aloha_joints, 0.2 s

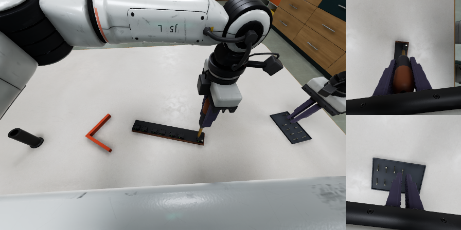R joints 48 80 -54 88 -95 84 -95, 409 -523 59, 0 2 -100, 98 19 1, 9. L joints 101 -7 -92 86 -79 87 3, 357 -118 176, 0 0 -100, -100 0 0, 32. Torso joints 325. Base. Camera 141 -4 521, 56 -3 -83, -5 -100 0
[1.757, -0.122, -1.607, 1.501, -1.383, 1.523, 0.047, 0.25, 0.836, 1.397, -0.947, 1.544, -1.662, 1.460, -1.656, 0.07, 0.325, 0.000, 0.000, 0.000]

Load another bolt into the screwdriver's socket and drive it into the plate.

[1.758, -0.122, -1.606, 1.500, -1.381, 1.524, 0.047, 0.17, 0.807, 1.382, -0.966, 1.534, -1.700, 1.415, -1.649, 0.08, 0.325, 0.000, 0.000, 0.000]
